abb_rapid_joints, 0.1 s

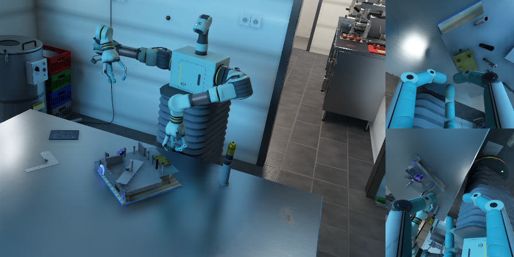R joints 90 72 -58 119 -99 112 20, 387 -278 335, 13 45 -88, -99 7 -10, 59, tips 0 -38 146, 32 19 146, -33 19 146. L joints 109 31 -121 106 -101 78 27, 476 158 134, -1 0 -100, 94 -33 -1, 15, tips 0 16 133, 14 -8 132, -13 -8 132. Torso joints 326. Base. Camera 1773 922 1025, -79 -41 -46, -51 85 11
T_ROB_R: MoveAbsJ [90.4,71.6,-57.9,118.7,-99.3,112.3,20.3], vmax, fine, tool0;
T_ROB_R: g_MoveTo 59.2;
T_ROB_R: Set_thumb [0.0,-37.8,146.4];
T_ROB_R: Set_index [32.4,18.7,146.3];
T_ROB_R: Set_middle [-32.6,18.9,146.4];
T_ROB_L: MoveAbsJ [108.8,31.5,-121.0,106.4,-101.2,78.2,26.8], vmax, fine, tool0;
T_ROB_L: g_MoveTo 15.3;
T_ROB_L: Set_thumb [0.0,15.7,132.7];
T_ROB_L: Set_index [13.7,-8.0,132.4];
T_ROB_L: Set_middle [-13.3,-7.7,132.5];
Set_torso [326.3];
Set_base [0.0,0.0,0.0];

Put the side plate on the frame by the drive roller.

T_ROB_R: g_MoveTo 59.5;
T_ROB_R: Set_thumb [0.0,-38.0,146.4];
T_ROB_R: Set_index [32.5,18.9,146.4];
T_ROB_R: Set_middle [-33.2,19.2,146.0];
T_ROB_L: MoveAbsJ [108.8,31.4,-120.9,106.5,-101.2,78.2,26.8], vmax, fine, tool0;
T_ROB_L: g_MoveTo 15.5;
T_ROB_L: Set_thumb [0.0,15.6,132.7];
T_ROB_L: Set_index [13.1,-8.4,132.6];
T_ROB_L: Set_middle [-13.5,-7.9,132.7];
Set_base [-1.9,-17.4,5.0];
